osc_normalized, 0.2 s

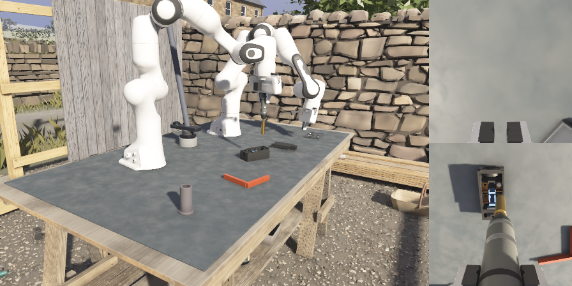R 437 13 287, 2 0 -100, 88 -47 1, 31. L 491 489 76, -15 -29 -95, -58 80 -15, 10. Camera 1057 -1378 490, -52 81 -27, 84 54 2

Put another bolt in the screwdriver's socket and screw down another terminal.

[0.000, 0.000, 0.000, 0.000, 0.000, 0.000, 1.00, 0.024, 0.275, -0.038, 0.144, -0.101, -0.108, 0.75]
